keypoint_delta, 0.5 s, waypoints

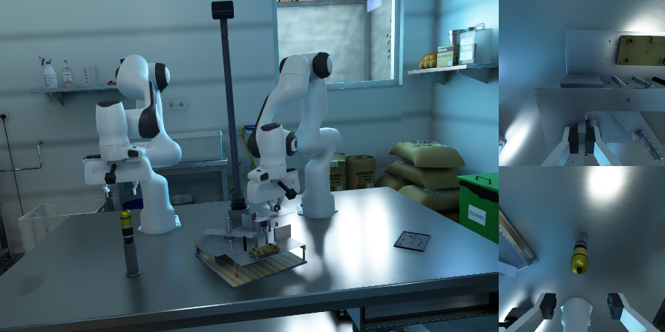R -426 290 1123, 0 100 -1, -100 0 -10, 58. L 66 400 1214, 1 100 0, -85 1 -53, 7. Camera 572, -1 20 98, 100 6 0

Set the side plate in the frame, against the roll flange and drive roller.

R500500500 L482510498503500504492500496
